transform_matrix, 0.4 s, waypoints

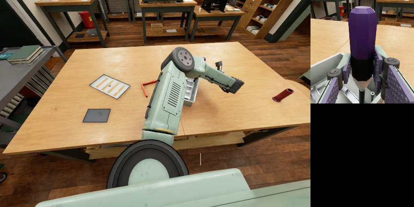R 794 -402 904, 94 25 -21, 26 -97 0, 30. Base. Head -8 54. Camera 229 -10 1334, 58 -8 -81, -14 -99 0
matrix: 0.202 0.257 0.945 0.794 0.050 -0.966 0.252 -0.402 0.978 -0.004 -0.208 0.904; gripper: 0.030
base: 0.000 0.000 0.000
head: -0.138 0.942

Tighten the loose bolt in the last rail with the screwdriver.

matrix: 0.204 0.257 0.945 0.794 0.051 -0.967 0.252 -0.402 0.978 -0.004 -0.210 0.908; gripper: 0.000
